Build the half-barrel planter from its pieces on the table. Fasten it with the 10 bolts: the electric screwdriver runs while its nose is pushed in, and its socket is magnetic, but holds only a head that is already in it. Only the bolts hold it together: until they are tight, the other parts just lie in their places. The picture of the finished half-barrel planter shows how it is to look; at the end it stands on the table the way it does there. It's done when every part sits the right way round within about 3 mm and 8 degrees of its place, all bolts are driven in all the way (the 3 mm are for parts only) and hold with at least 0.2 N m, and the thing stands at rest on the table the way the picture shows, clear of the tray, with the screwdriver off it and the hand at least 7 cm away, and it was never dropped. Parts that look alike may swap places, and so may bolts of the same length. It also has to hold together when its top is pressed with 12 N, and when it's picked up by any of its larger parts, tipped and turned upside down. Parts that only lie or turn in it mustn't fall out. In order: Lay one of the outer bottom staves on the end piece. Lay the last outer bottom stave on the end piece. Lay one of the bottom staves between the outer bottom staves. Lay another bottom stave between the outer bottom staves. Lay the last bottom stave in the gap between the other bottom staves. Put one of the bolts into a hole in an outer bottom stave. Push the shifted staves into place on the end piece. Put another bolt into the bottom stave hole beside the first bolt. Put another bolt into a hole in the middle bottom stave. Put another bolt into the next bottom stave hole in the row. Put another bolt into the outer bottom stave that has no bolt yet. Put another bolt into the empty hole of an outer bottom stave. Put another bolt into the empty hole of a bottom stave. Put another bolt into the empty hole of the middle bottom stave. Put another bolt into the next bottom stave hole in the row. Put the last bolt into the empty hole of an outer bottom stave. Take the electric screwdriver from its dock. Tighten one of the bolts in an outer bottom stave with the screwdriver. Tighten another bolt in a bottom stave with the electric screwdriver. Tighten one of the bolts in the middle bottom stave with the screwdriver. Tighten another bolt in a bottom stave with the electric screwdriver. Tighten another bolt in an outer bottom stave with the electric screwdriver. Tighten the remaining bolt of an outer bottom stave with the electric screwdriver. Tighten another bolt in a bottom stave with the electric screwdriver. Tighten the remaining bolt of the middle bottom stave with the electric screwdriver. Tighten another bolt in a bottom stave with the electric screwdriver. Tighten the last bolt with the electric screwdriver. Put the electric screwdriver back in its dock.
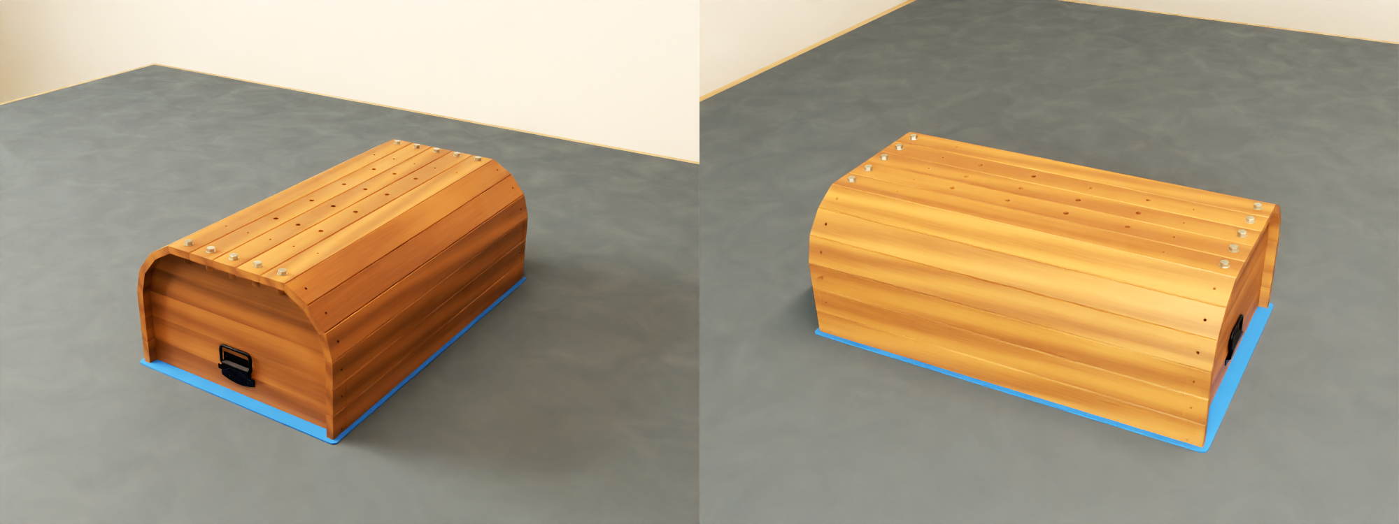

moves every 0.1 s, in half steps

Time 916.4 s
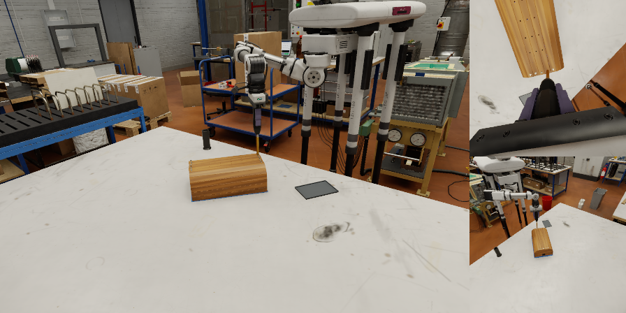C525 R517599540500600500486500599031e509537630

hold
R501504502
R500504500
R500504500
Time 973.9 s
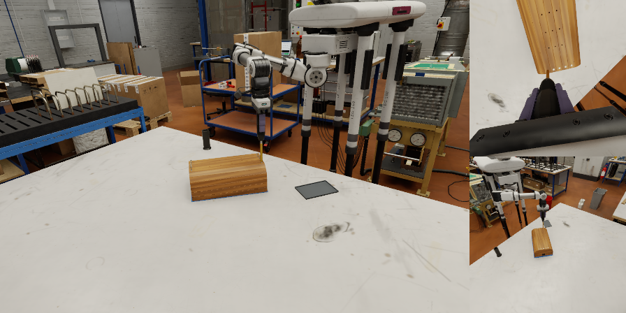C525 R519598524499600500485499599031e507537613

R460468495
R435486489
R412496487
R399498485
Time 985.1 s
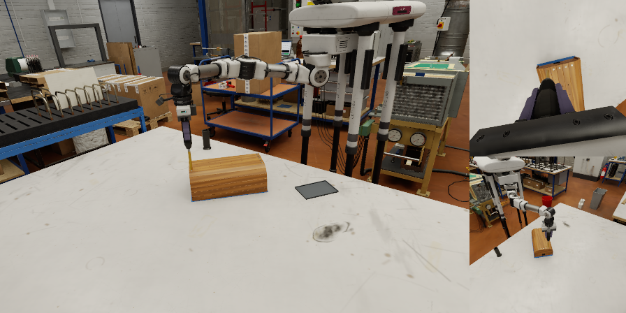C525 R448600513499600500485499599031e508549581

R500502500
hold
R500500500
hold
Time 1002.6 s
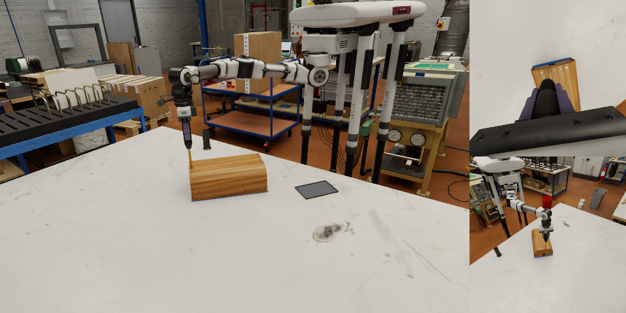C525 R448602519499600501485499599031e506550588

hold
hold
hold
hold
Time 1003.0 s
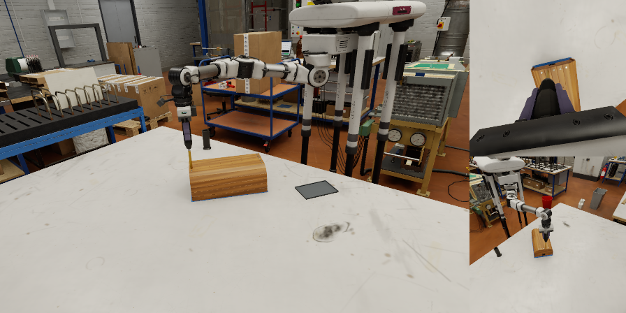C525 R448602519499600501485499599031e506550588

hold
hold
hold
hold
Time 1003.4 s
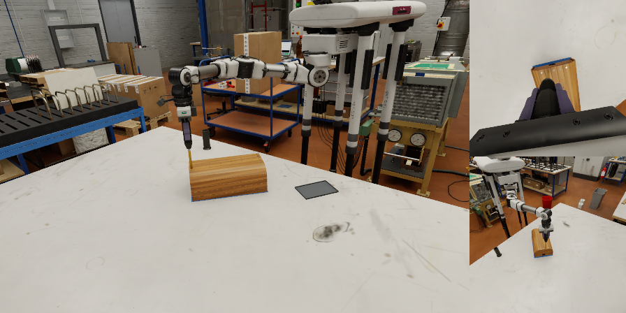C525 R448602519499600501485499599031e506550588

hold
hold
hold
hold
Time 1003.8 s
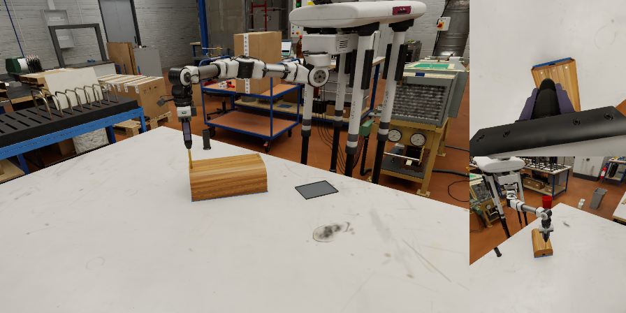C525 R448602519499600501485499599031e506550588

hold
hold
hold
R500510500
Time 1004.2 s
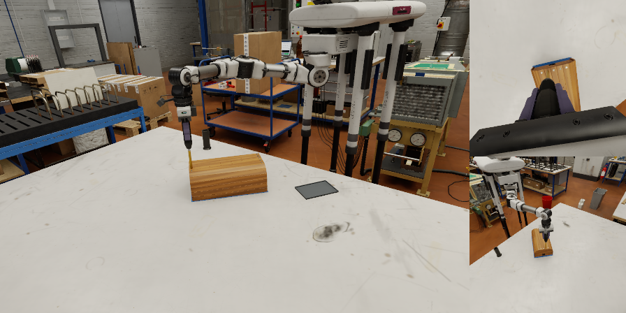C525 R448602519499600500485499599031e506550588

hold
hold
hold
hold
hold
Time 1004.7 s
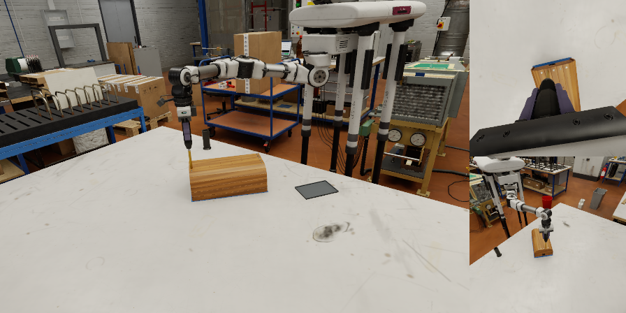C525 R448602519499600500485499599031e506550588

hold
hold
R500506500
R500494500
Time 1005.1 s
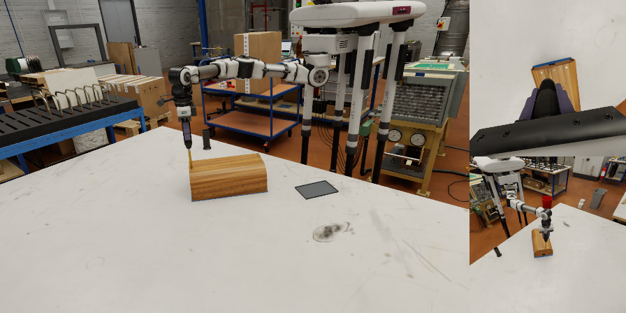C525 R448602519499600500485499599031e506550588

R500482500
R500478504
R500472513
R496480524
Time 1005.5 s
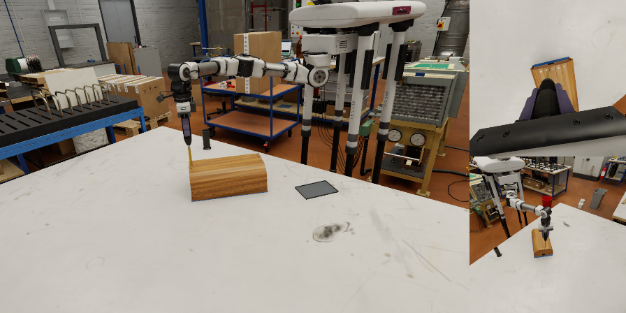C525 R448598520499600501485499599031e506548588

R492494529
R494504521
R498508510
R501506502
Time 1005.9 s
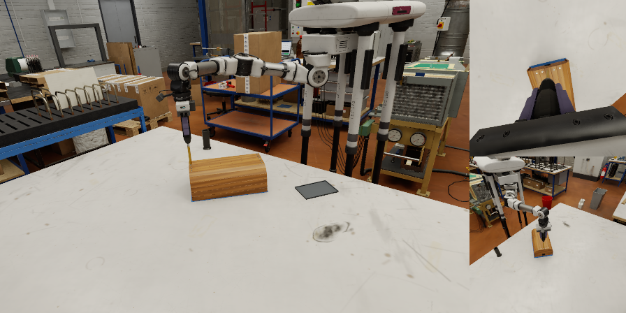C525 R446599524500600501485499599031e505548592

R502504499
R500502500
R501502502
R501504502
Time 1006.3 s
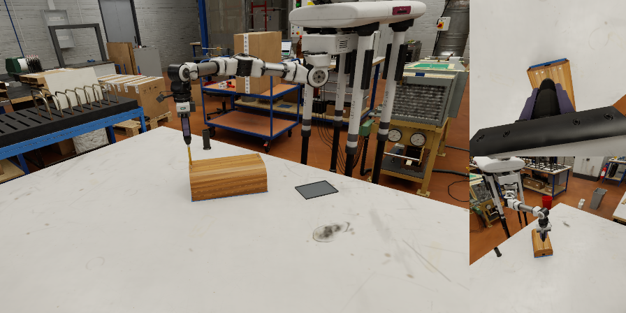C525 R447599524499600500485500599031e505548593

hold
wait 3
R500500500
hold
hold
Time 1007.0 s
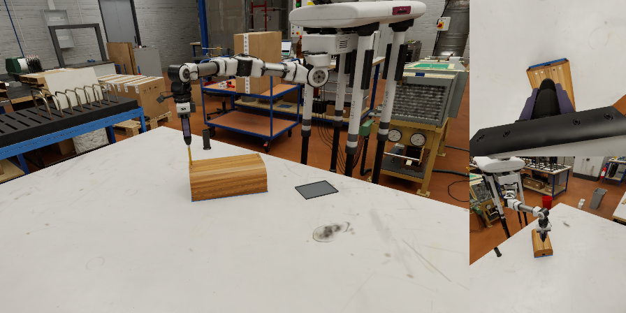C525 R447600524500600501485499599031e505548593

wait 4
R503502501
R503504501
R500508500
R500512500
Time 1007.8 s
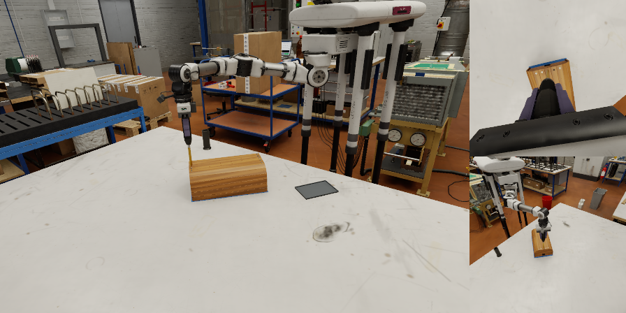C525 R447600524499600500485500599031e505548593

R500512500
R500510500
R500510500
hold
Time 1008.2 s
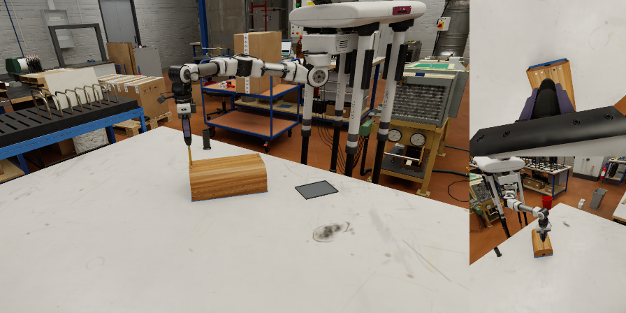C525 R447601524499600500485499599031e505549593

R500510500
hold
hold
hold
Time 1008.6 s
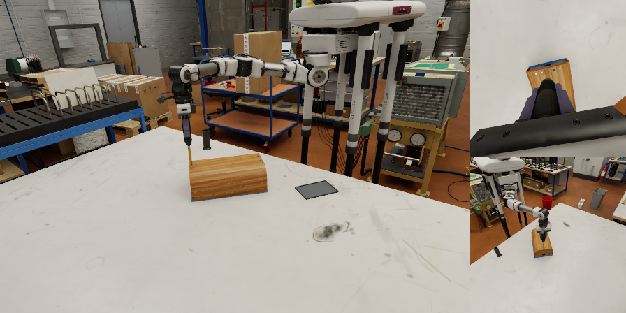C525 R447601524499600500485499599031e505549593

hold
hold
hold
hold
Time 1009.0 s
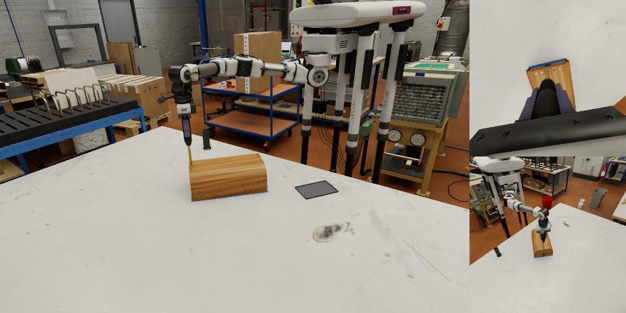C525 R447601524499600500485499599031e505549593

hold
hold
hold
hold
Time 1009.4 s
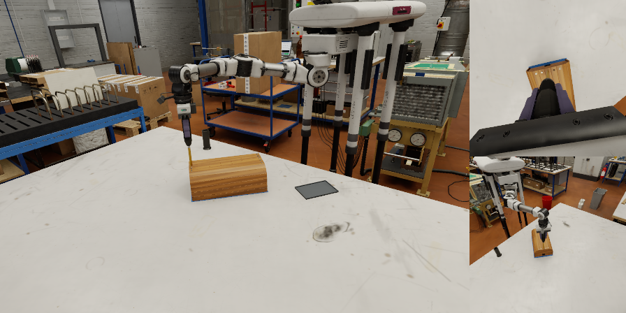C525 R447601524499600500485499599031e505549593

hold
R500510500
hold
R500510500
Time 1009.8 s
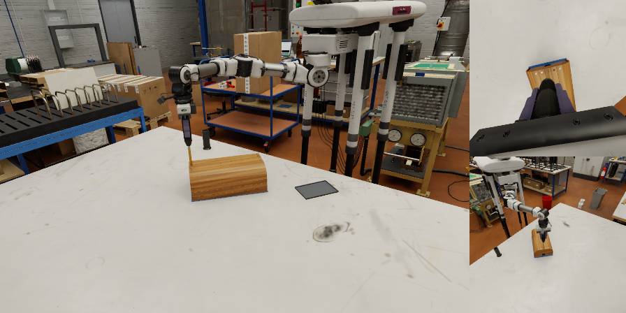C525 R447601524499600500485499599031e505549593

hold
R500510500
hold
hold
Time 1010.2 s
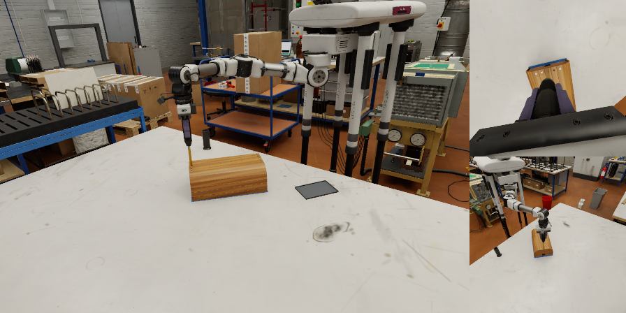C525 R447601524499600500485499599031e505549593

R500510500
hold
hold
hold
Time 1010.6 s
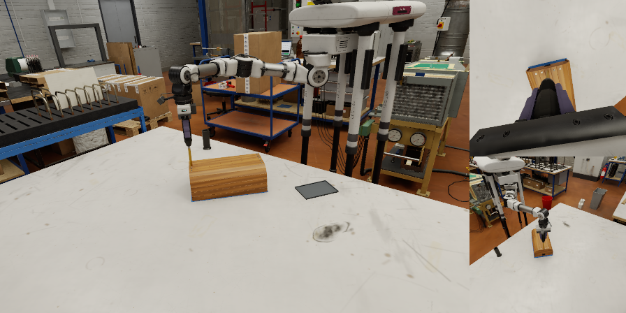C525 R447601524499600500485499599031e505549594

R500510500
hold
hold
hold
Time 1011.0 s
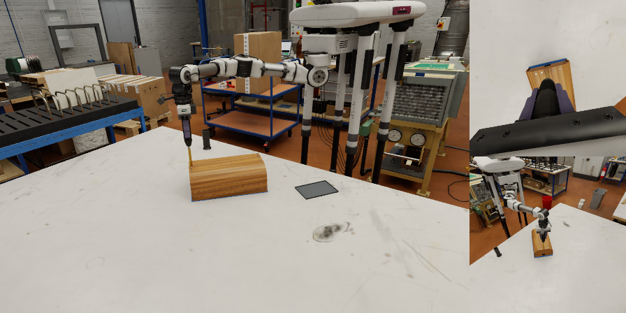C525 R447602524499600500485499599031e505549594

hold
hold
hold
R500510500
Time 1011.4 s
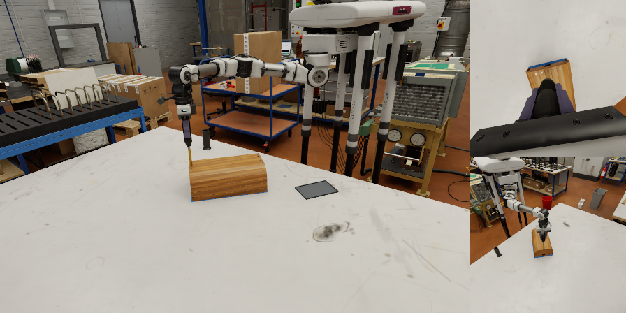C525 R447602524499600500485500599031e505549594

hold
hold
hold
R500510500
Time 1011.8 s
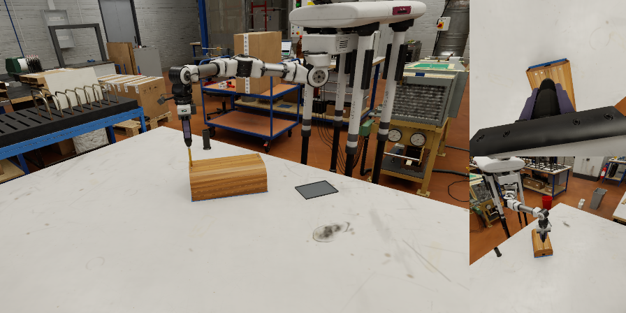C525 R447602524499600500485500599031e505549594

hold
hold
hold
hold
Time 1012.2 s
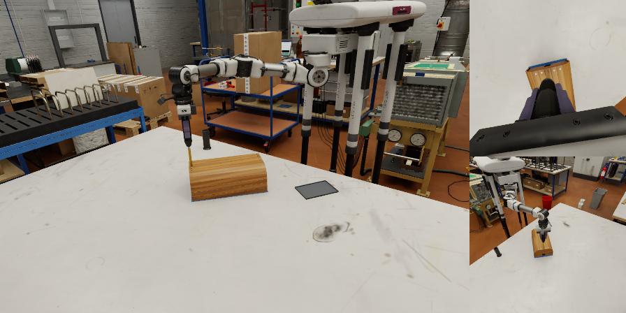C525 R447602524499600500485500599031e505549594

hold
hold
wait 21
R499506498
R499496498
